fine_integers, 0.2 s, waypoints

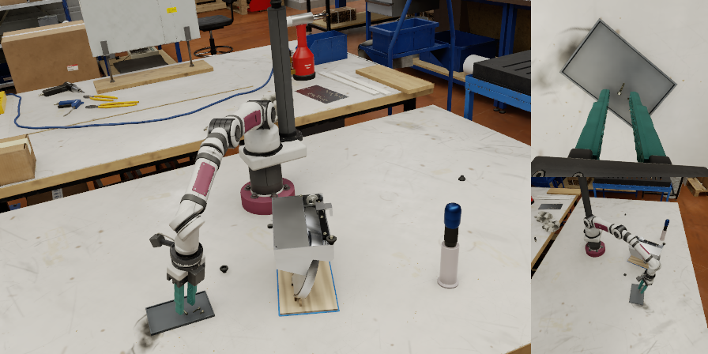R 404 -364 37, -21 -13 -97, -52 86 0, 26. Camera 1382 -471 818, -85 29 -45, 37 92 -10
40356,-36447,3700,7756,-27940,999,2601

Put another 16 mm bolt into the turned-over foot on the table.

40269,-36558,3301,7879,-27908,1014,1801
